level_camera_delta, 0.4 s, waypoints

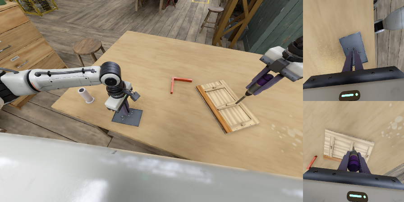R 464 384 316, 0 100 -1, 37 0 -93, 29. L -129 501 261, 0 100 0, -36 0 -93, 8. Base. Camera 543, 0 84 55, 100 0 0

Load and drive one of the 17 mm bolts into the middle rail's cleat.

R497501501500500500471 L500500500500500500501 B500500500
